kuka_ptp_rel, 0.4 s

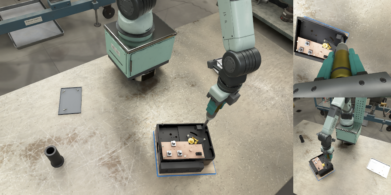R joints -16 35 -18 105 18 43 -13, 472 -7 220, -1 3 -100, 0 100 3, 34. Camera 662 -489 829, -46 40 -80, 57 82 8

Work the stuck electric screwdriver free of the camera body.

GRIP(23.7)
